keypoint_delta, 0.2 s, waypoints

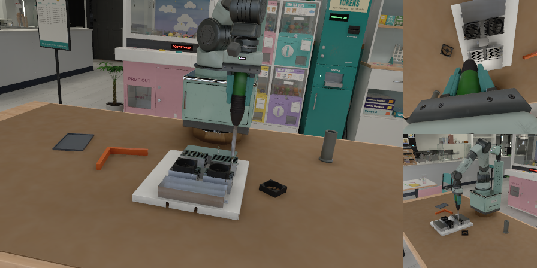R 109 188 828, 0 100 0, -98 0 20, 37. Camera 428, 2 33 94, 100 -7 0

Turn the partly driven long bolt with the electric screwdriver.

R500502500464500507536500493
